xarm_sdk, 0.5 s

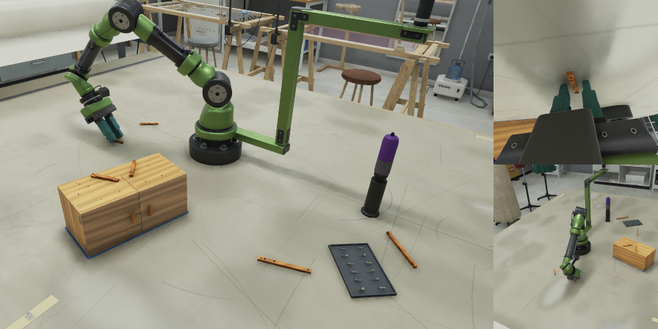R 138 -306 778, -7 57 -82, -99 -12 0, 23. Camera 879 607 1348, -75 -42 -51, -52 85 6
arm.set_servo_cartesian([138.5, -306.1, 777.9, 179.9, 35.1, -83.2])
arm.set_gripper_position(207)

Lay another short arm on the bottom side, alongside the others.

arm.set_servo_cartesian([140.0, -306.4, 779.8, 180.2, 34.6, -83.0])
arm.set_gripper_position(162)
